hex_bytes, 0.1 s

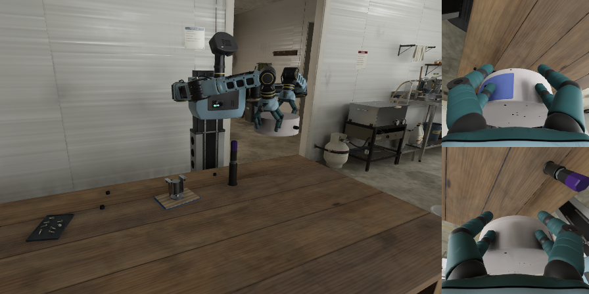R 214 254 1126, 12 97 22, -87 -1 49, 70, tips 19 -43 131, 19 43 131, -19 44 131, -19 -44 131. L 330 252 1336, -12 97 -22, 87 0 -49, 70, tips 19 43 131, 19 -43 131, -19 -44 131, -19 44 131. Base. Camera 1320, 1 30 95, 100 -2 0

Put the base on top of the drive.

8008008008008008006048008008008008008008008008008008008008008008008008008006088008008008008008008008008008007F48028007CA800
